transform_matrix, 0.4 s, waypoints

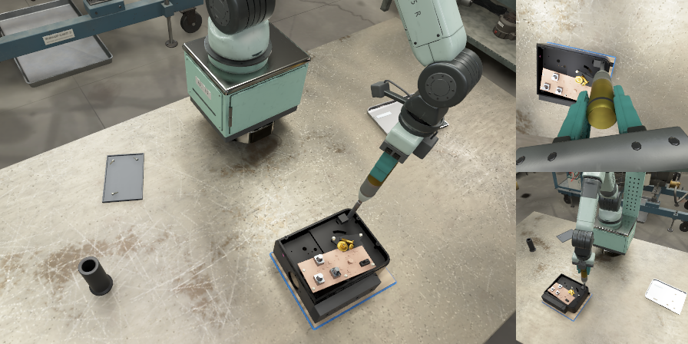R 451 14 253, -6 -9 -99, -27 96 -8, 33. Camera 662 -489 829, -46 40 -80, 57 82 8
matrix: -0.962 -0.265 -0.062 0.451 -0.259 0.961 -0.095 0.014 0.085 -0.075 -0.994 0.253; gripper: 0.033

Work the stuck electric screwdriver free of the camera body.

matrix: -0.964 -0.263 -0.038 0.450 -0.259 0.962 -0.085 0.013 0.059 -0.071 -0.996 0.255; gripper: 0.001
